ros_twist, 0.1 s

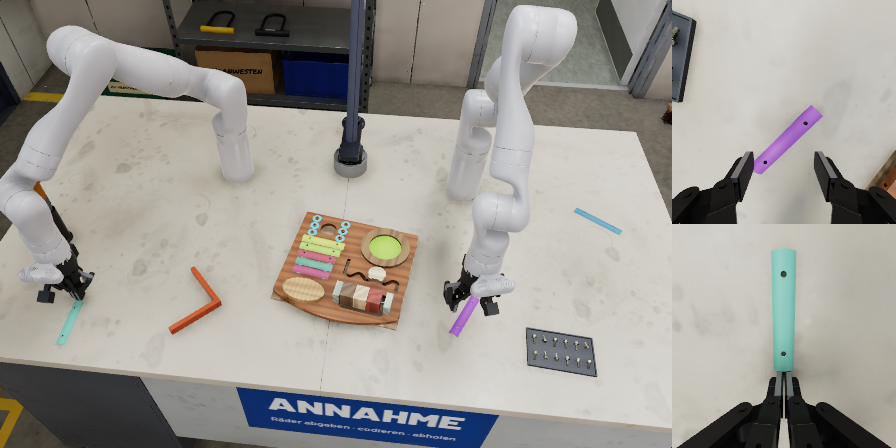R 540 -610 29, 0 0 -100, 5 -100 0, 2. L 487 319 57, 0 0 -100, 27 -96 0, 64. Camera 1191 88 1103, -65 -7 -75, -11 99 0

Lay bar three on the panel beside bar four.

right_twist: {linear: {x: 0.112, y: 0.007, z: -0.001}, angular: {x: 0.00, y: 0.00, z: 0.00}}
right_gripper: {position: 0.002}
left_twist: {linear: {x: 0.000, y: 0.000, z: 0.000}, angular: {x: 0.00, y: 0.00, z: 0.00}}
left_gripper: {position: 0.064}
